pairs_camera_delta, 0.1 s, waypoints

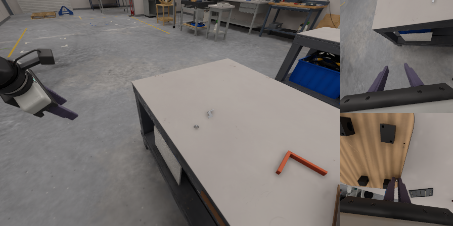R 649 406 253, -35 89 30, 71 46 -53, 11. L -328 -15 476, -3 29 96, 68 71 -19, 57. Base. Camera 559, 0 -76 -66

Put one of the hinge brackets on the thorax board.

R: position x=+0 y=+1 z=+1 rotation rx=-0.5 ry=+0.1 rz=+0.6 grip=-10 | L: position x=+0 y=+0 z=+0 rotation rx=+0.0 ry=-0.1 rz=-0.2 | base forward=+0 left=+0 turn_left=+0.0
